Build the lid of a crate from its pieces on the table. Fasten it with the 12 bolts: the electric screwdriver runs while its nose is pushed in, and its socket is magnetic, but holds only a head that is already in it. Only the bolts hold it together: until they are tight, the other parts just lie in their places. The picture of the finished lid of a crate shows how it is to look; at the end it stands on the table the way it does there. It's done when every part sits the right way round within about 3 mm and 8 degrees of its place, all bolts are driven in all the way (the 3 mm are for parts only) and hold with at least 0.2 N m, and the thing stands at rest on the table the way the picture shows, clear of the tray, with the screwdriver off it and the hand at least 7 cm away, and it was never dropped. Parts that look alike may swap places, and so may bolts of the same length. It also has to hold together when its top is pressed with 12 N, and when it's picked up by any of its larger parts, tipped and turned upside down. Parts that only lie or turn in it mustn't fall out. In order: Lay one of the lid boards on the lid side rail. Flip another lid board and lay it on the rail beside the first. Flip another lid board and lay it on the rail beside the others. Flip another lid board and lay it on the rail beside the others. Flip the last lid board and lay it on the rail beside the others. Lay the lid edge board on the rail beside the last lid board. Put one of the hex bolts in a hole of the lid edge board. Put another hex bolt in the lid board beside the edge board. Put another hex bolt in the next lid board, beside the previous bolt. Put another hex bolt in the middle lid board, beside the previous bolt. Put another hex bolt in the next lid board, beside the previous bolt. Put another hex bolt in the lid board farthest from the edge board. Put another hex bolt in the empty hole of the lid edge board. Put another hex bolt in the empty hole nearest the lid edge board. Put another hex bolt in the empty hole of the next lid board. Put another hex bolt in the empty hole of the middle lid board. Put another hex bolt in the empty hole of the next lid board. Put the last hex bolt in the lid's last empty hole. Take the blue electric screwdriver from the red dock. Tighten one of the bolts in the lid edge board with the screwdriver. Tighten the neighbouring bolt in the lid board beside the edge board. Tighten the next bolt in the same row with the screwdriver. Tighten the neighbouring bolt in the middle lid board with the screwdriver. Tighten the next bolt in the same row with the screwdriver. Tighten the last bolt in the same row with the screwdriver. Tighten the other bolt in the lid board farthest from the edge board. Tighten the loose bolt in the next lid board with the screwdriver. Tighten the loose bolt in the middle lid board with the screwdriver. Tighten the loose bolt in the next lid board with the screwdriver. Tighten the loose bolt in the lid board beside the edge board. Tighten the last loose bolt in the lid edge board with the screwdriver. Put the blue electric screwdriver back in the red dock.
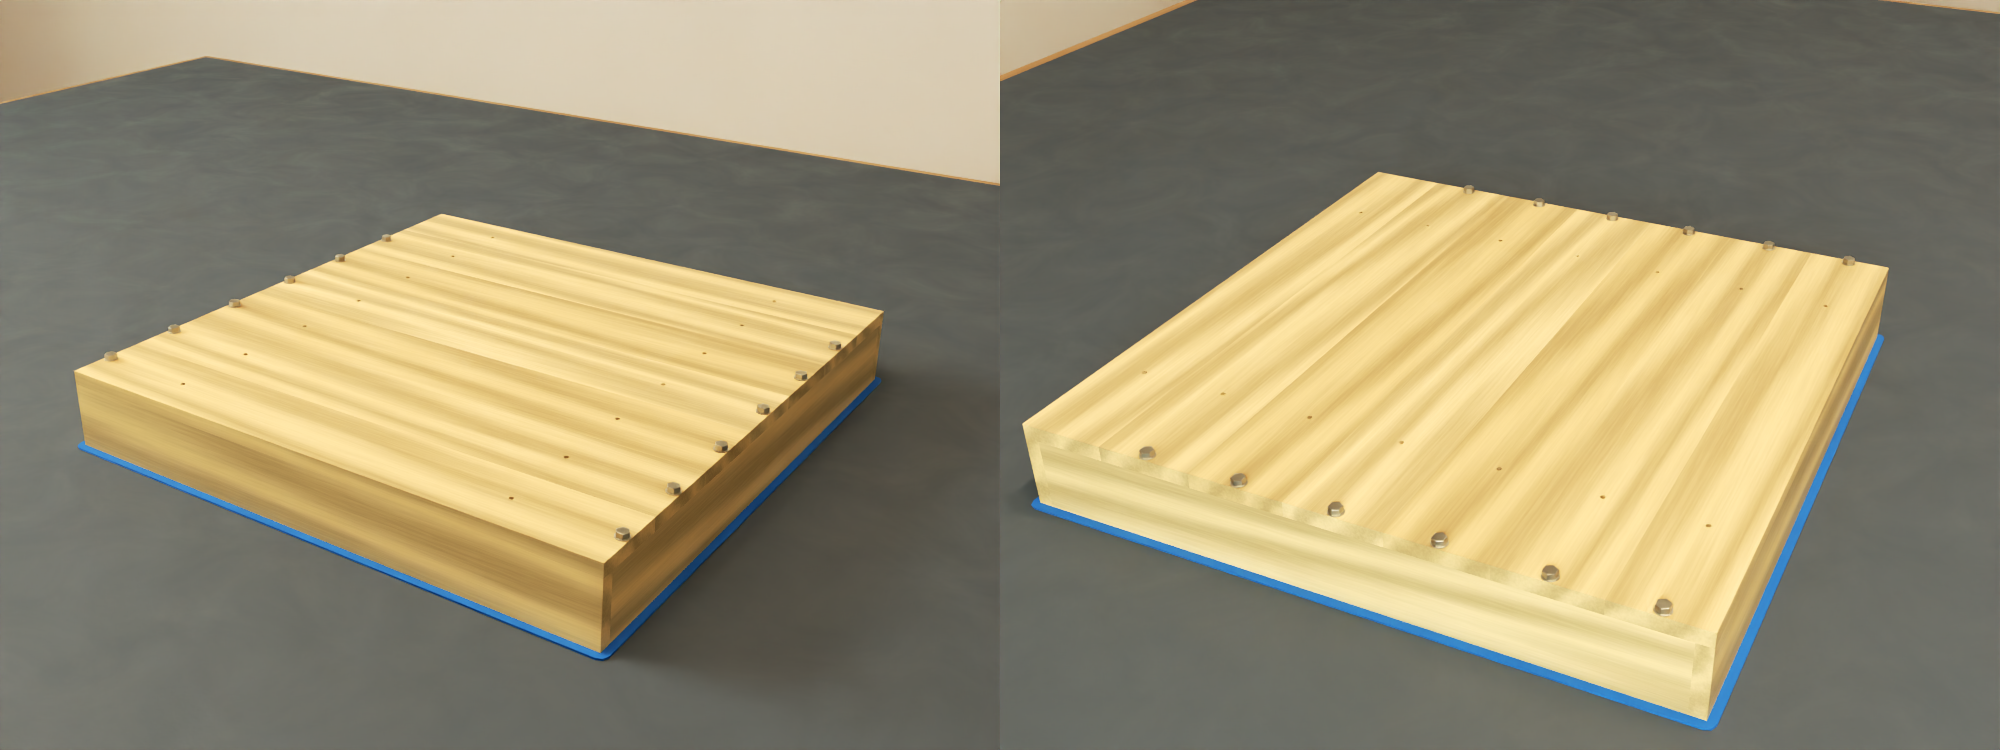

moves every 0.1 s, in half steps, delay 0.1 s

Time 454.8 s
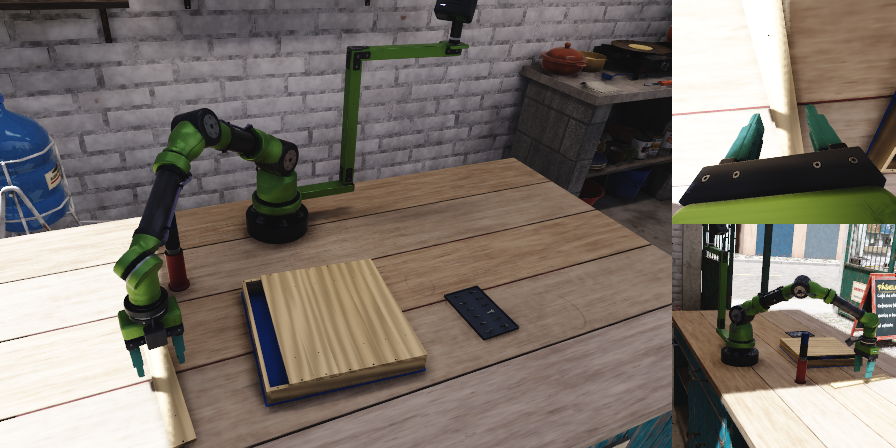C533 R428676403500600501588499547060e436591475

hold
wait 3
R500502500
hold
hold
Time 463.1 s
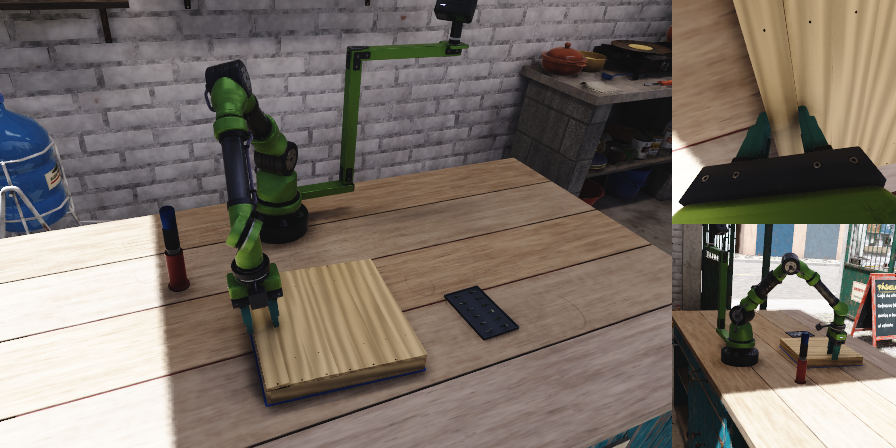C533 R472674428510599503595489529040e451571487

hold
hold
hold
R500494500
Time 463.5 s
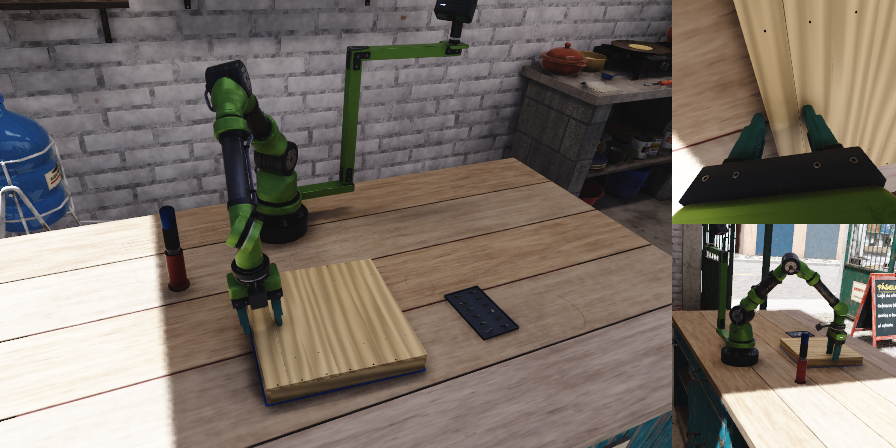C533 R472674428510599503595489529054e451571487

R500488500
R499478498
R499466498
R500466500
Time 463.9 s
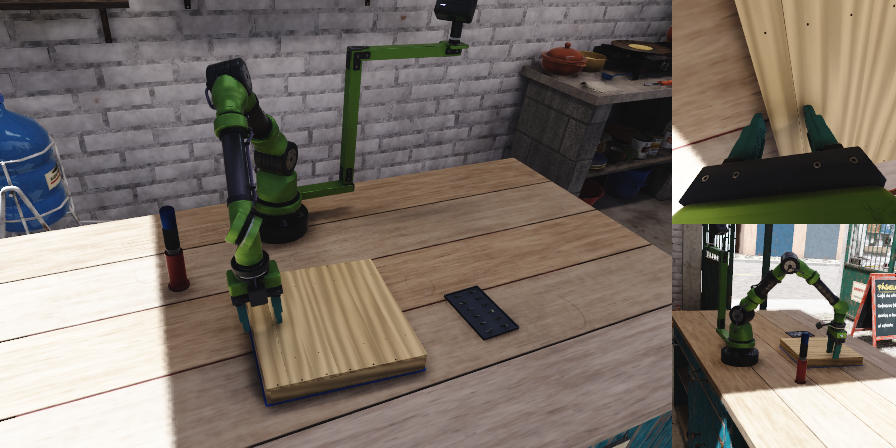C533 R472671428510599503595489529054e452570488

R501476502
R500486500
hold
R500500500
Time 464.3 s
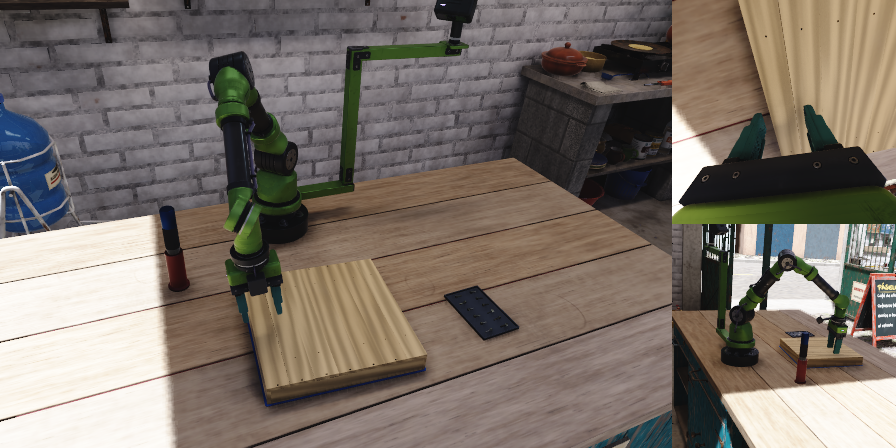C533 R472666428510599503595489529054e453567491

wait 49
R500498500
R503494501
R510488502501504497500
R528484506502512492500
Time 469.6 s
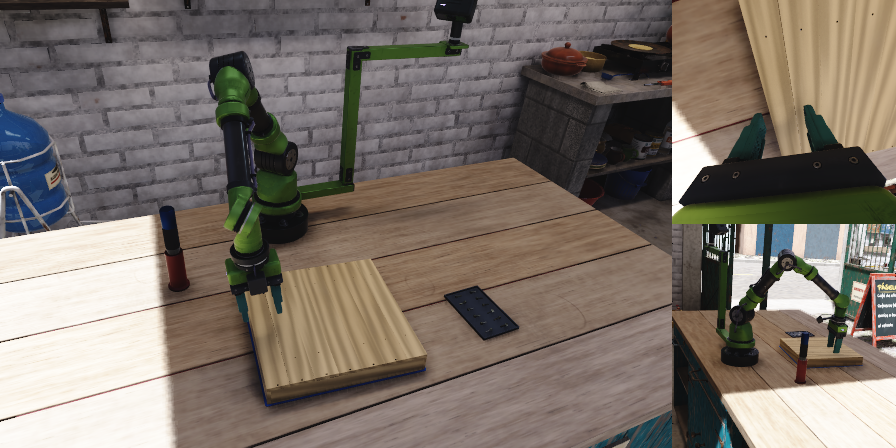C533 R472665428510599503595489529054e453567491

R549486508504522486486
R575494512508532480500
R591500517512538476467
R599504520517542473500e499508489
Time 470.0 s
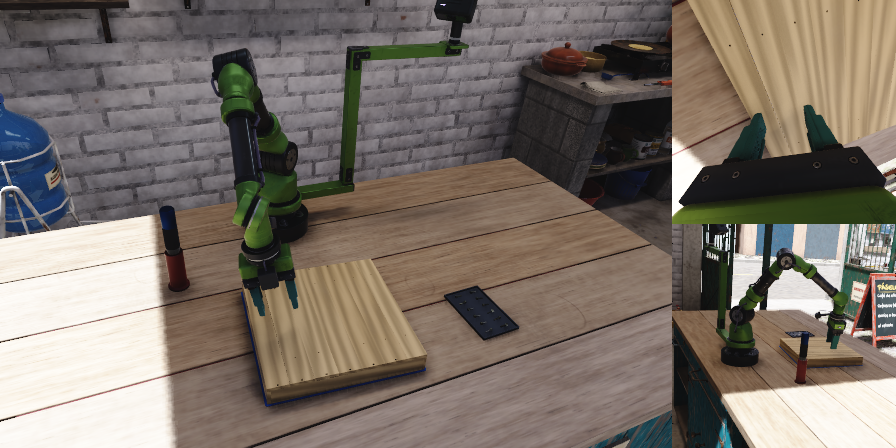C533 R485663430523597504597477509054e455566492

R602506518521542471463
R603506520523540472500
R602506521527538474500
R599504520530538475500
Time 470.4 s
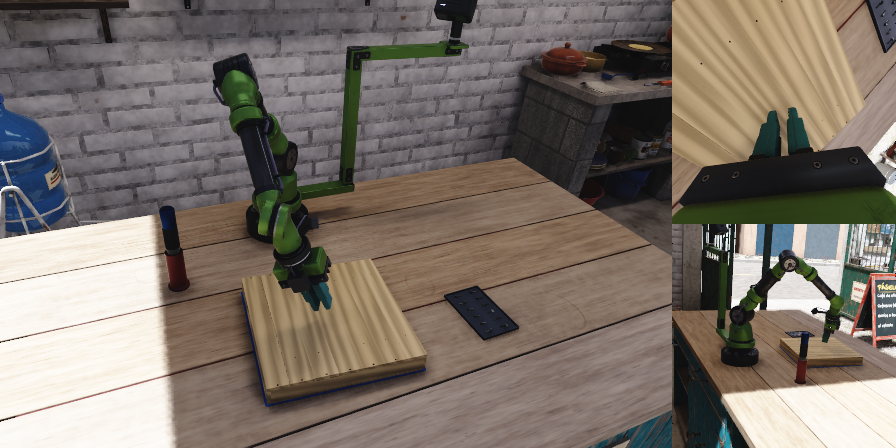C533 R504664434542590508589461479013e455568488

R596502519532536476500
R596502519536532478500
R596504519539530479500
R597504521543530479500
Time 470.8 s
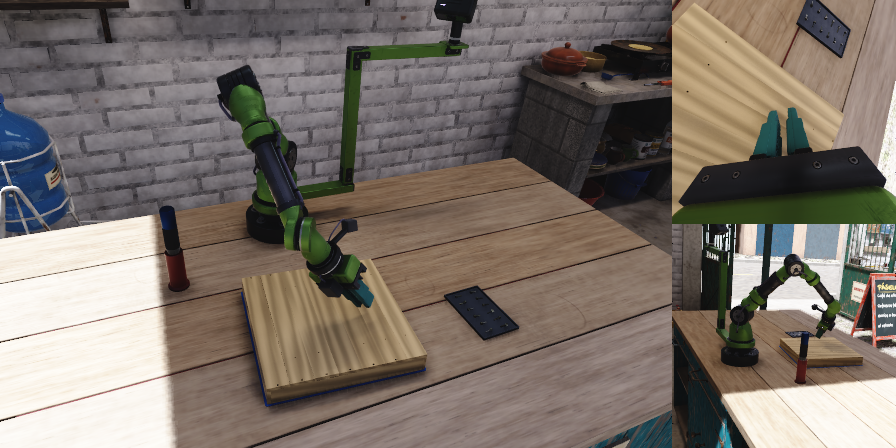C533 R526665438560579516572456446013e458573482

R594504520545528483500
R593502521546524485500
R588502521547522486500e524548460
R586504520546518489500
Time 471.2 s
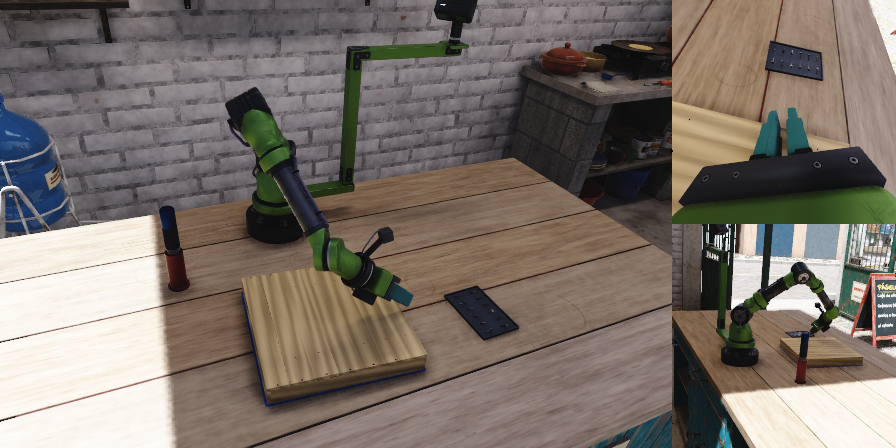C533 R547665443573563526553471420013e464581473

R576506516543514491500
R558510512535512493500
R539510509524508494500
R521508505512504496500
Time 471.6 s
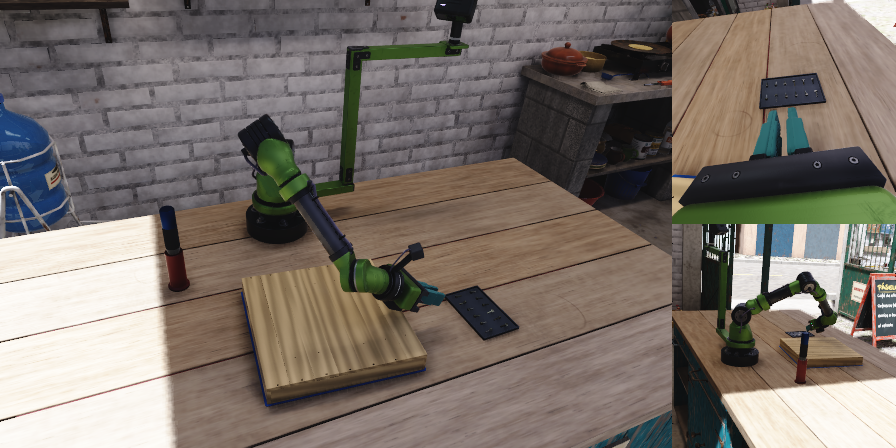C533 R563667446580548535542496409013e470592466

R509506500504502498500
R503504501
hold
hold
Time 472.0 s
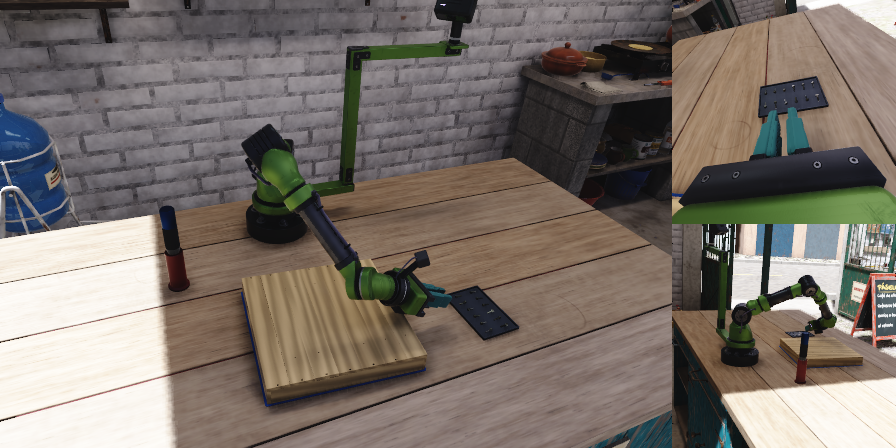C533 R566668447582544536540500409013e472595465

hold
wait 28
R504502503
R507504510500498500500
R516510521501494502500
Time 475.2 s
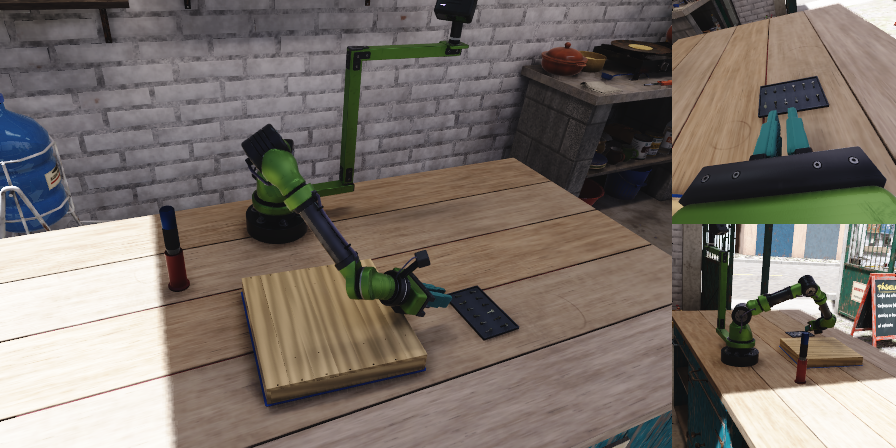C533 R567669447582544536541500409013e472595465

R521516532500494500500
R527520538500492500500
R532522544500490500500
R531522542500492500500
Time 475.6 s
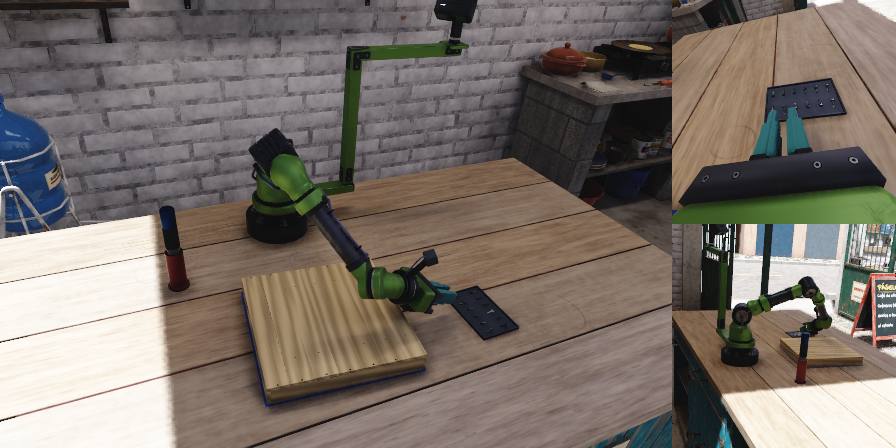C533 R572672455579545541546500411013e475596464

R528520540500492500500
R521514527500494500500
R513508516500496500500
R506504506
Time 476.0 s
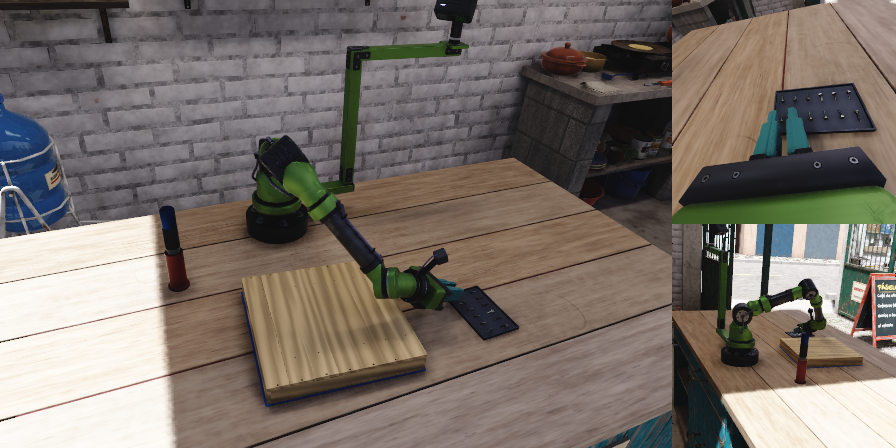C533 R577676462577544545550500414013e480599463

hold
R500500500
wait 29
R504500498
R510500490
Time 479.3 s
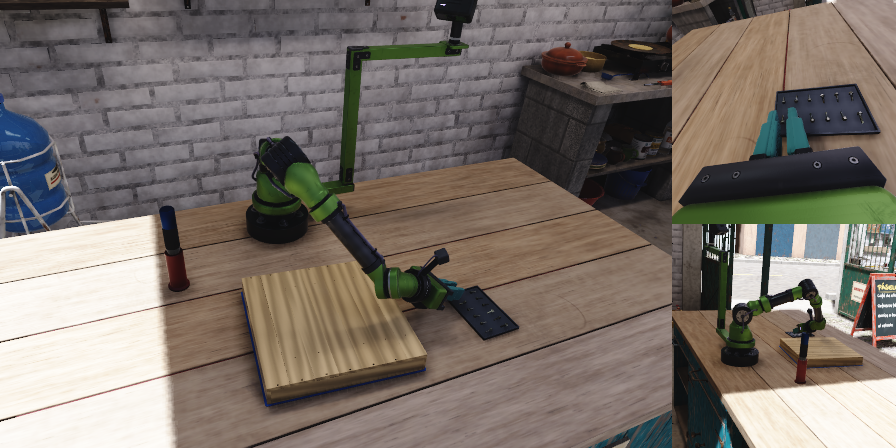C533 R578676462577544546551500414013e481600463

R522502482
R531502472
R532502471500502500500
R524506478
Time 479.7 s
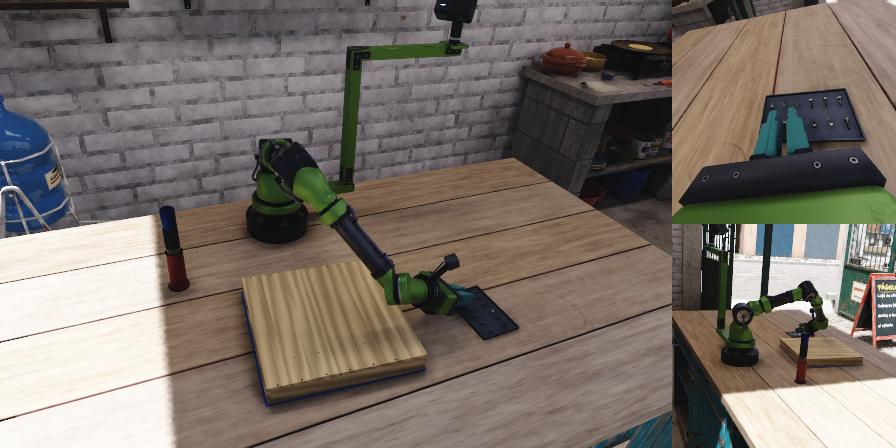C533 R583677458577545546551500414013e485602463

R513512486
R506514494
R502512499
R500512500
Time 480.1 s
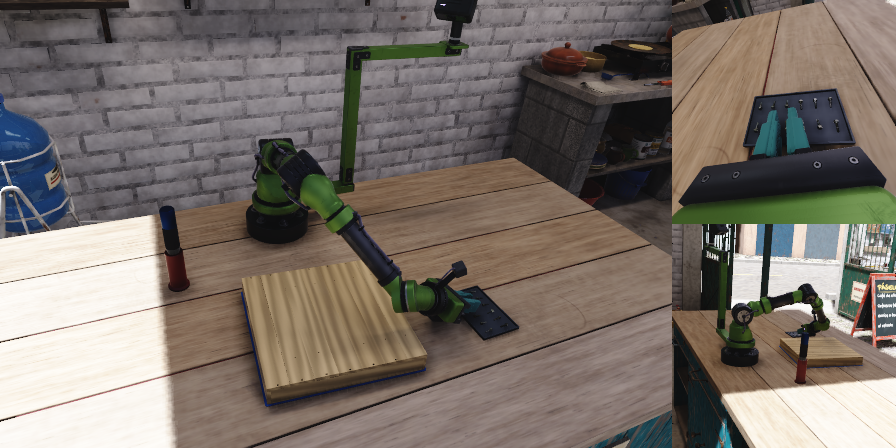C533 R586679455577545545550500414013e488606462

R499510498
R499508498
R500504500
hold
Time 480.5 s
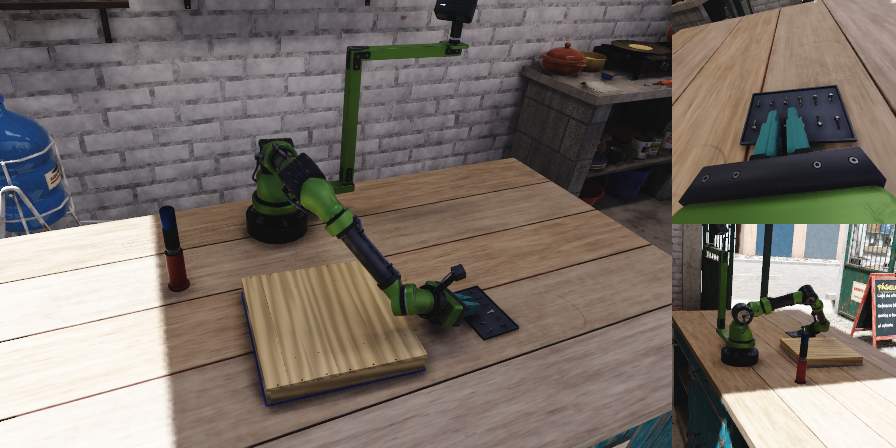C533 R586681455578544545550500413013e489607462

hold
hold
hold
R498504501500500500487
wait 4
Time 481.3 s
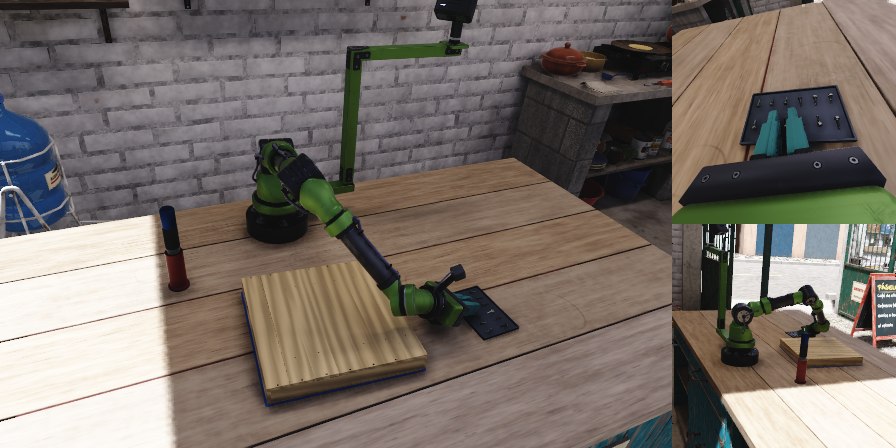C533 R585681455578544545550500413007e488608462

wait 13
R500502500
R498496501499500503500
R494488501
R479472502497502506500
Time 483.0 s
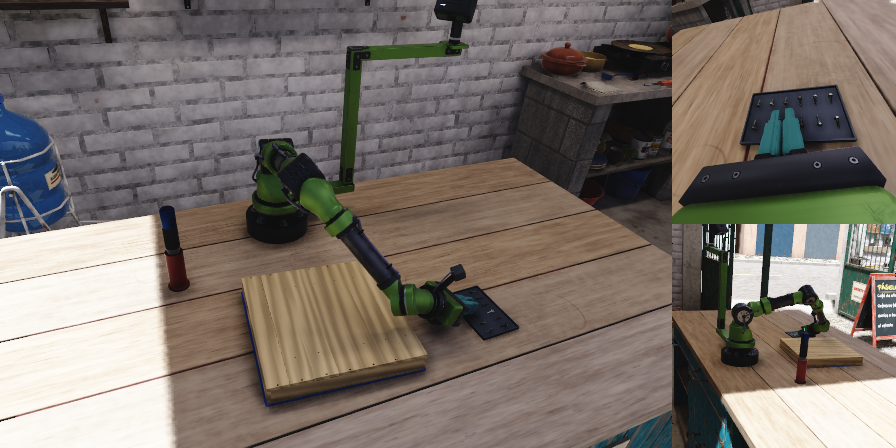C533 R585680455577545545550500413006e488607462

R460460501495506512500
R440454502492508518500
R420456504490510524500e456404546
R405462505490512528500
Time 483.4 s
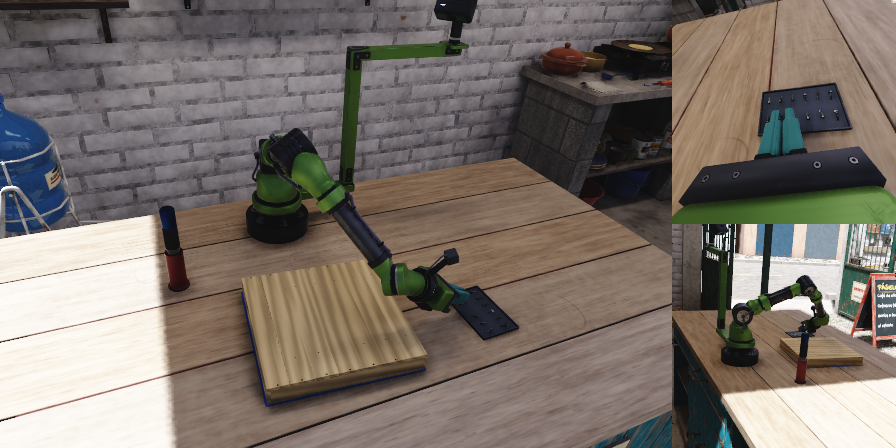C533 R577673456575553539546500411006e483594467

R399470506491514530500
R395482506489514531500
R391492508490514532500
R390496506490514532500
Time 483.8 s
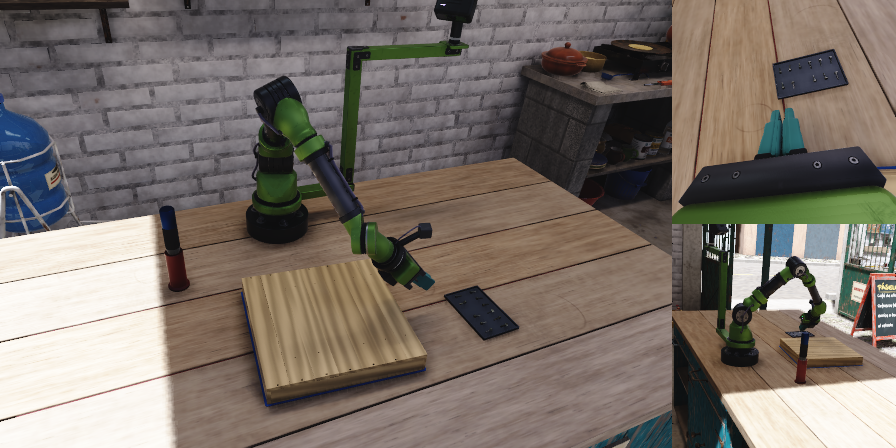C533 R556666457566571527536502407006e475574481

R389498505492514532500
R388500498494512531500
R391500490495510525500
R391500479496508522500
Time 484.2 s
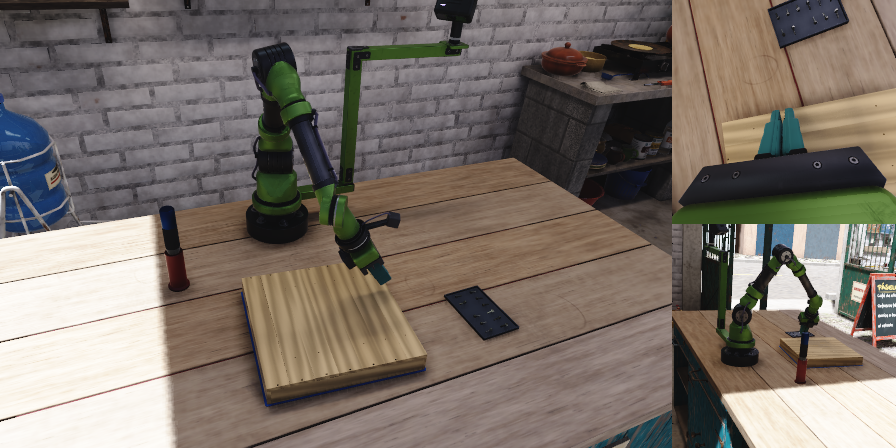C533 R532665457550585515525502403006e472562496

R393500469497508520500
R394502466498510522500
R392502467495512525500
R390500477495514532500
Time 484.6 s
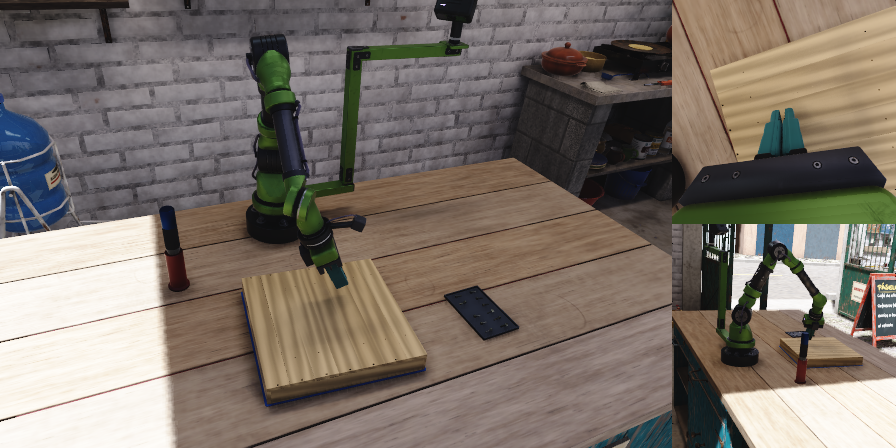C533 R508665452537592510518503402006e469560501

R390500489496516539500
R392502510497518540500
R393502530497518540500
R400500546498518539500
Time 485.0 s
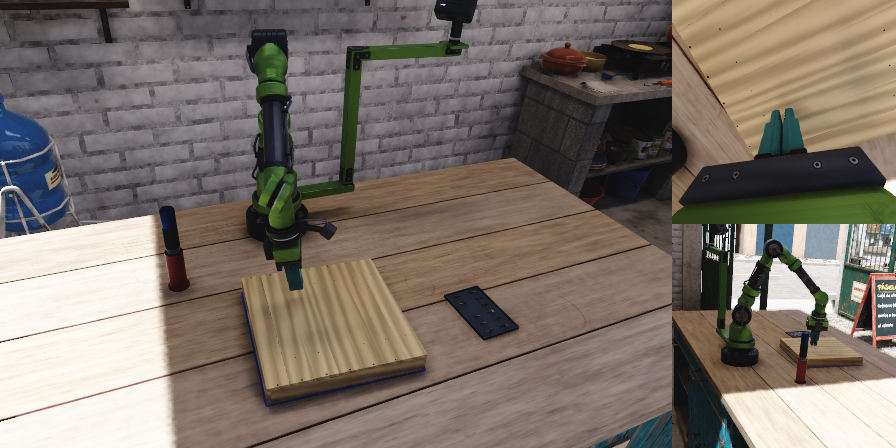C533 R484665450513599503505503400006e470558506

R409500555499518537500
R428502552499514532500
R447506542500510525500
R469508528501506515500
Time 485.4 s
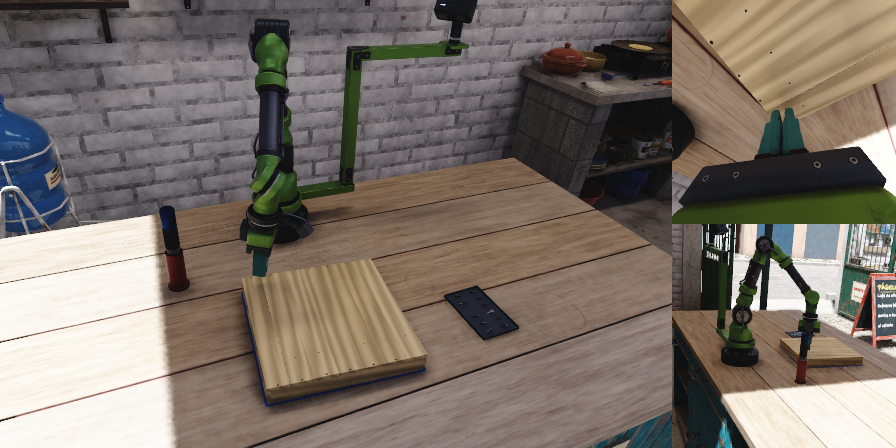C533 R465666460487599502492501400006e470555515

R487508514502502508500
R496504505
hold
hold
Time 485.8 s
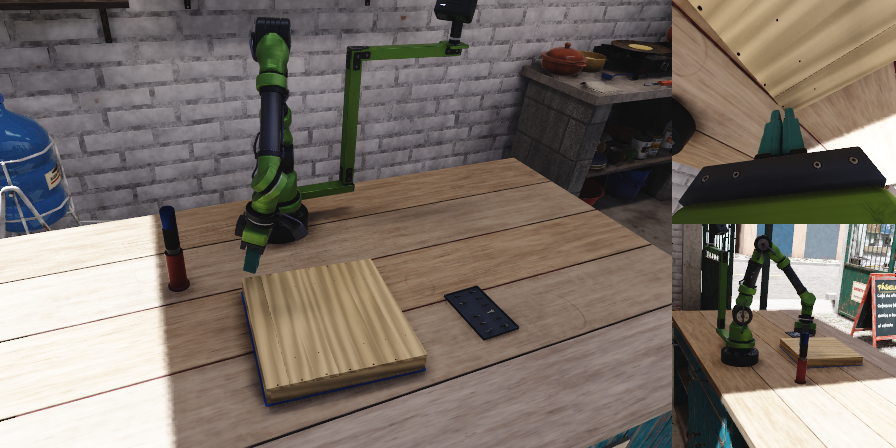C533 R461667464479598503489501401006e470555516

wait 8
R502504499
R508508498
R511512499
R511514499
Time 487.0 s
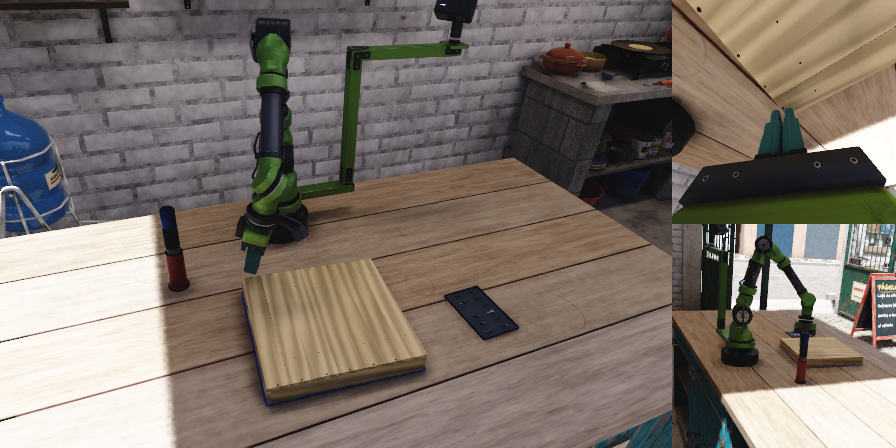C533 R461668464479598503489501401006e470555515

R507514501
R500512500
R500510500
R504504498
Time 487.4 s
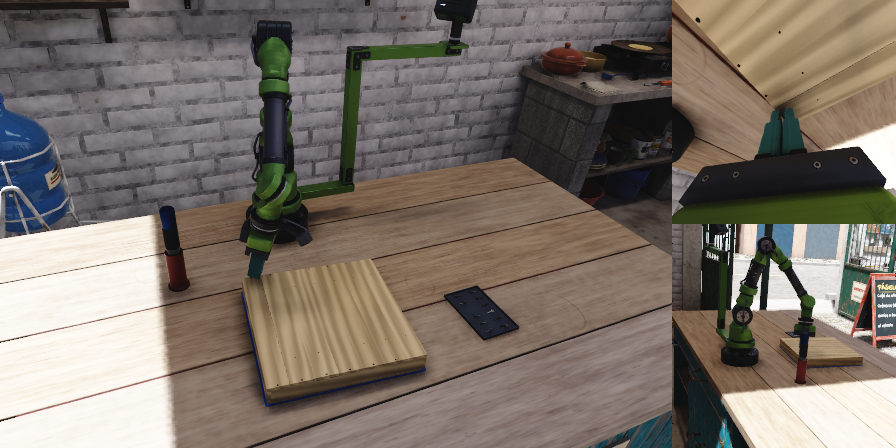C533 R463671464479598503489501401006e471556513

hold
R499500503
R496502502
R496502497498502501500
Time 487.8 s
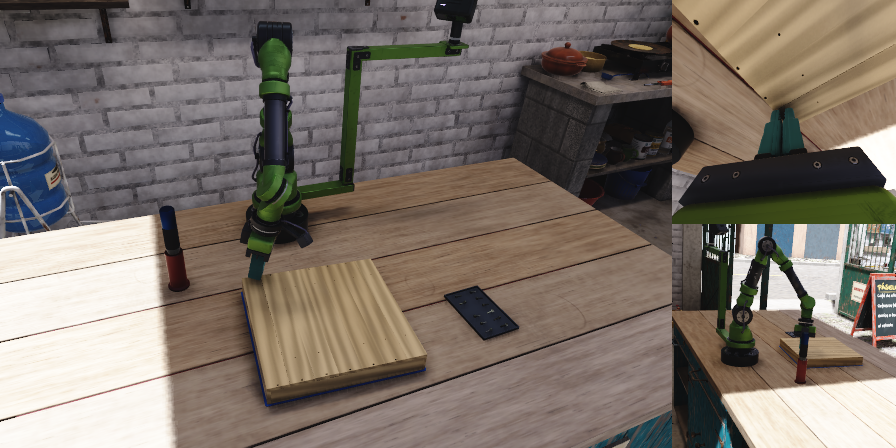C533 R463671464479598503489501401006e471556512

R501500497
R503500501500500500500
hold
R496502502
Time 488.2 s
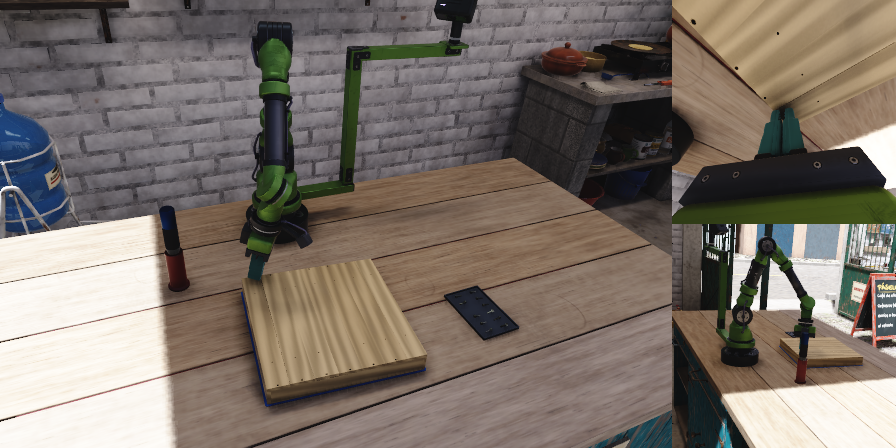C533 R463672464479598503489500401006e471556512

R496504500
R500506500
R500506500
hold
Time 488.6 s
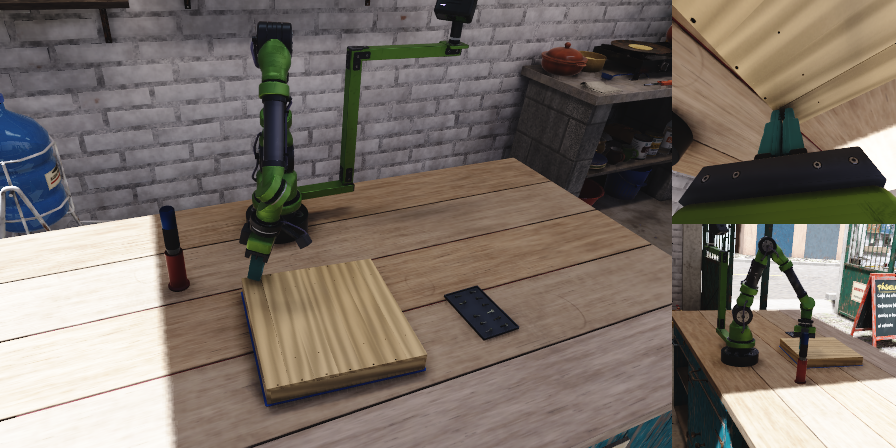C533 R463672464479598503489500401006e471556512

hold
hold
hold
R500500500500500500515
R500500500500500500508
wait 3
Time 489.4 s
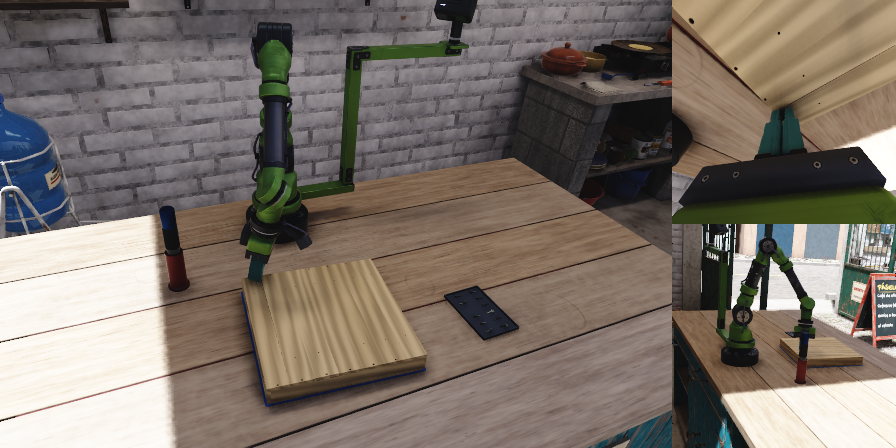C533 R463673464479598503489500401006e471556511

hold
hold
hold
hold
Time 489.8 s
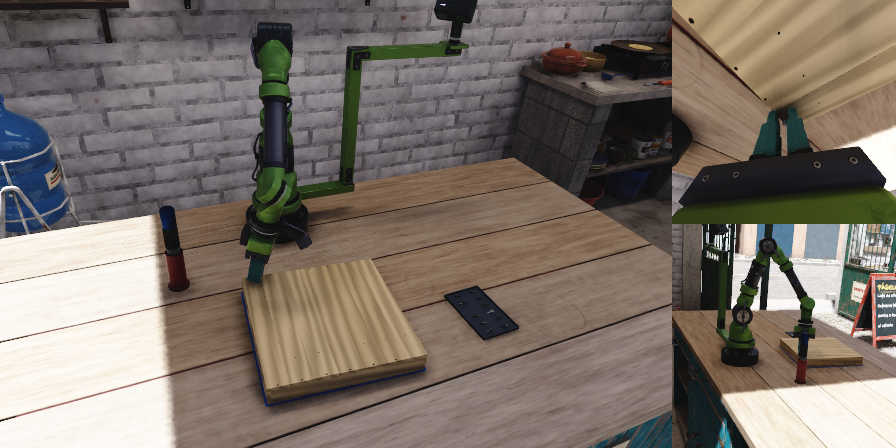C533 R463673464479598503489500401014e471556511

hold
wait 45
R502494499
R504488498499500498500
R516482487499498494500
